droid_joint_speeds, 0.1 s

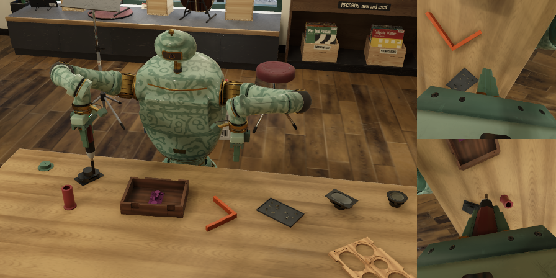R joints 141 39 -106 85 -106 120 -84, 578 -238 246, 0 2 -100, 100 -5 0, 31. L joints 131 62 -96 116 -116 121 -73, 480 291 173, 0 0 -100, -100 -8 0, 0. Torso joints 156. Base. Camera 1925 423 1089, -85 -14 -50, -17 99 1

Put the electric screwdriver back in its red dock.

[-0.03, -0.13, -0.29, -0.91, -0.06, 0.08, -0.88, 0.81, 0.00, 0.00, 0.00, 0.00, 0.00, 0.00, 0.00, 0.98, 0.000, 0.000, 0.000, 0.00]
